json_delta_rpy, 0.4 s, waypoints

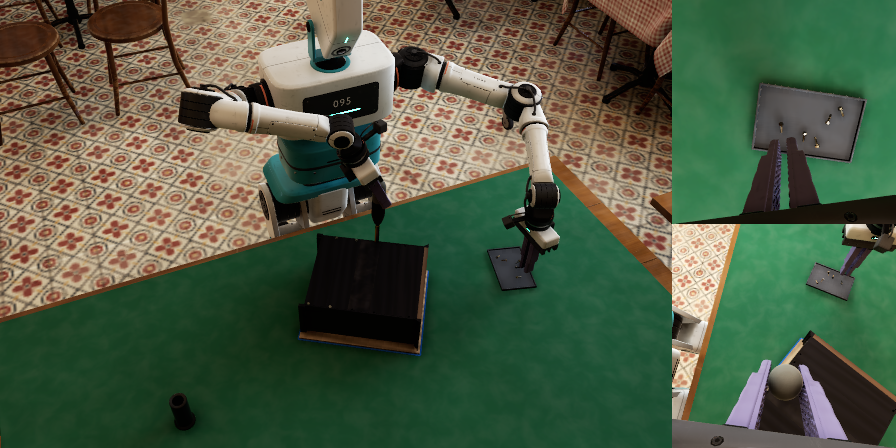R 361 20 1038, 0 41 -91, 100 1 0, 33. L 526 380 804, 0 3 -100, -100 -4 0, 9. Base. Camera 1446 -502 2160, -66 24 -71, 36 93 -2

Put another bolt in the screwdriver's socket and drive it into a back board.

{"right": {"position": {"x": 0.0, "y": -0.1, "z": -4.6}, "rotation": {"roll": -0.2, "pitch": -0.2, "yaw": 0.1}, "grip": 0.01}, "left": {"position": {"x": 0.4, "y": -0.5, "z": -0.1}, "rotation": {"roll": 0.2, "pitch": -0.4, "yaw": 0.4}, "grip": 0.08}, "base": {"forward": 0.1, "left": 0.0, "turn_left": 0.0}}
